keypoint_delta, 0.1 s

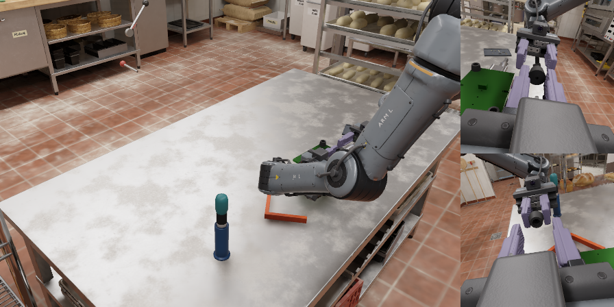R 370 642 1069, -74 0 -67, -67 0 74, 42. L 331 643 1030, 74 0 68, 68 0 -74, 23. Base. Camera 1616, 1 53 85, 100 -1 0

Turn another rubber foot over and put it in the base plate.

R495500494499500501499500501 L500500500485500516515500484
